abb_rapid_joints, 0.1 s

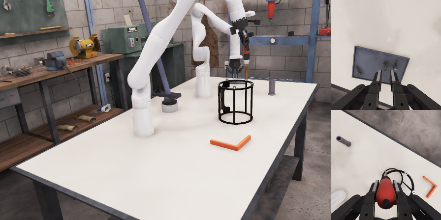R joints 25 34 -55 64 38 83 137, 430 104 368, 24 14 -96, 50 -86 0, 31. L joints -119 54 -65 115 62 56 83, 140 708 59, 0 0 -100, -89 -46 0, 18. Camera 917 -1345 588, -54 77 -34, 83 55 -8
T_ROB_R: MoveAbsJ [25.2,33.8,-55.2,64.4,38.2,82.6,136.9], vmax, fine, tool0;
T_ROB_R: g_MoveTo 30.6;
T_ROB_L: MoveAbsJ [-118.6,53.9,-65.1,115.2,61.9,56.2,83.3], vmax, fine, tool0;
T_ROB_L: g_MoveTo 18.0;

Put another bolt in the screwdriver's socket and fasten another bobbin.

T_ROB_R: MoveAbsJ [24.9,34.2,-55.0,65.6,38.2,81.6,136.5], vmax, fine, tool0;
T_ROB_R: g_MoveTo 1.3;
T_ROB_L: MoveAbsJ [-118.3,54.2,-64.7,115.4,62.5,55.8,83.1], vmax, fine, tool0;
T_ROB_L: g_MoveTo 10.0;
